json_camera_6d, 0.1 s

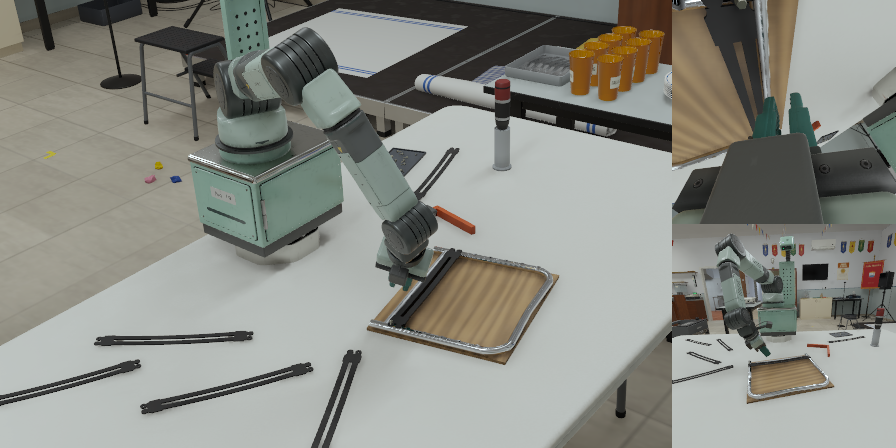R 124 108 1770, -1 46 89, -95 -29 15, 15. Camera 1006, -8 -88 -47
{"arm": {"position": [0.124, 0.108, 1.770], "rotation": [-0.327, 0.836, -0.440, -0.945, -0.292, 0.146], "gripper": 0.015}}

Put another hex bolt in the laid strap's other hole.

{"arm": {"position": [0.137, 0.081, 1.809], "rotation": [-0.299, 0.795, -0.528, -0.939, -0.344, 0.013], "gripper": 0.015}}
